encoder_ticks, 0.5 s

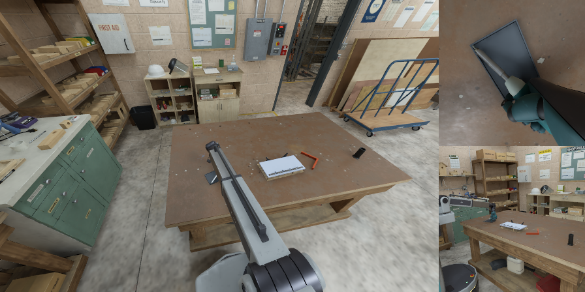R joints -6 76 256 -23 -98 -32, 657 -25 30, -67 -64 -37, 36 16 -92, 0, tips 36 65 102, 19 32 74, 5 28 74, -8 26 68, -20 28 68. Torso joints 645. Base. Camera 37 156 872, 73 -13 -67, -18 -98 0
1980,2915,256,1788,929,1684,0,36,65,102,19,32,74,5,28,74,-8,26,68,-20,28,68,645,0,0,2048

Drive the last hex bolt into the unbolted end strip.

1979,2915,254,1791,926,1691,0,34,67,100,20,31,68,5,29,73,-9,26,62,-18,28,53,645,0,0,2048
